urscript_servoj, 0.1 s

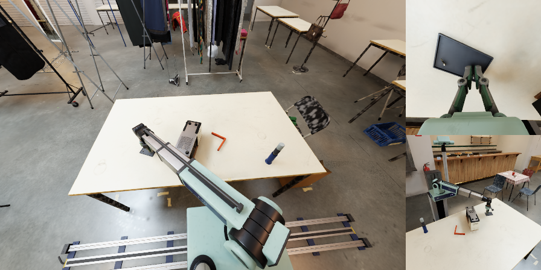R joints -42 79 158 156 1 -79 -143, 613 507 789, -1 1 -100, 8 -100 -1, 6. Torso joints 674. Base. Camera 31 164 1658, 62 -6 -78, -9 -100 0
servoj([-0.7295, 1.3780, 0.158, 0.156, 0.0120, -1.3875, -2.4932])
rq_move(239)
set_torso([0.674])
set_base([0.000, 0.000, 0.0000])

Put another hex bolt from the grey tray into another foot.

servoj([-0.7231, 1.4186, 0.149, 0.146, -0.0954, -1.4226, -2.3991])
rq_move(254)
